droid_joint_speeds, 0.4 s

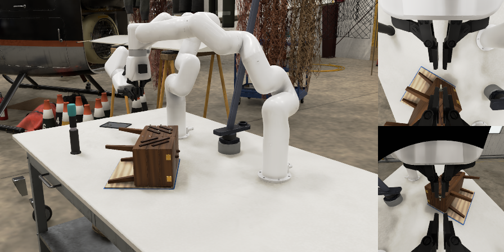R joints -14 -25 -27 153 43 93 45, 308 -305 248, 9 92 -38, 100 -10 -1, 8. L joints 71 30 -8 68 4 82 149, 313 -232 281, 0 0 -100, -100 9 0, 6. Camera 1191 1366 635, -56 -78 -27, -81 58 -2

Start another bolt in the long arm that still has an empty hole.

[-0.22, 0.24, -0.05, -0.37, -0.59, 0.00, 0.40, 0.90, -0.08, -0.31, -0.04, 0.49, -0.02, -0.17, -0.14, 1.00]
